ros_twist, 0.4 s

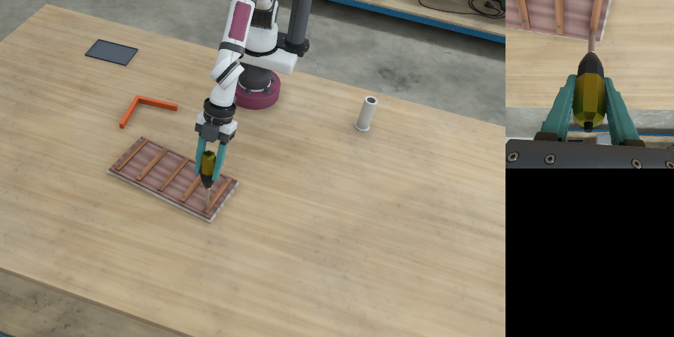R 505 37 927, 32 -3 -95, 10 100 0, 33. Camera 1196 291 1781, -65 -14 -75, -31 95 9

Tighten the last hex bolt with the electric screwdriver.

twist: {linear: {x: 0.000, y: 0.002, z: 0.018}, angular: {x: 0.00, y: 0.00, z: 0.00}}
gripper: {position: 0.023}
